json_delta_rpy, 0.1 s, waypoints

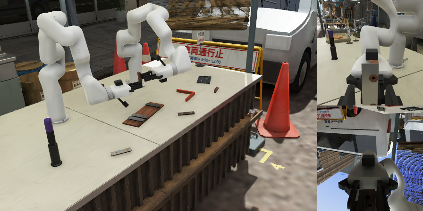R 393 -12 179, 42 91 8, -91 42 0, 12. L 423 40 221, -42 -90 -9, -91 42 0, 39. Camera 1492 -1143 757, -58 70 -41, 78 63 -3

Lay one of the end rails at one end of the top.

{"right": {"position": {"x": -0.4, "y": -0.3, "z": 0.1}, "rotation": {"roll": -0.3, "pitch": -0.2, "yaw": 0.1}, "grip": 0.00}, "left": {"position": {"x": -6.4, "y": -13.5, "z": -3.2}, "rotation": {"roll": -0.5, "pitch": -0.1, "yaw": 0.4}}}
